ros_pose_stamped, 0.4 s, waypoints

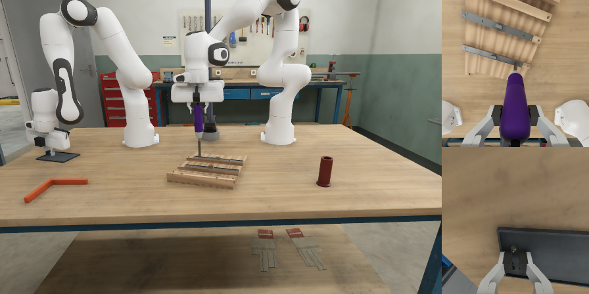R 221 -725 777, -2 -13 -99, 31 94 -13, 9. L 335 -44 984, 0 0 -100, 0 -100 0, 33. Camera 1343 5 1186, -94 4 -33, 4 100 0
right_pose: {position: {x: 0.2212, y: -0.7246, z: 0.7775}, orientation: {x: -0.155, y: -0.986, z: 0.064, w: 0.000}}
right_gripper: {position: 0.0088}
left_pose: {position: {x: 0.3354, y: -0.0441, z: 0.9839}, orientation: {x: -1.000, y: 0.001, z: 0.002, w: 0.001}}
left_gripper: {position: 0.0332}

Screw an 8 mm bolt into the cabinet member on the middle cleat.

right_pose: {position: {x: 0.2212, y: -0.7266, z: 0.7755}, orientation: {x: -0.158, y: -0.987, z: 0.019, w: -0.006}}
right_gripper: {position: 0.0094}
left_pose: {position: {x: 0.3354, y: -0.0441, z: 0.9848}, orientation: {x: -1.000, y: 0.001, z: 0.003, w: -0.003}}
left_gripper: {position: 0.0001}
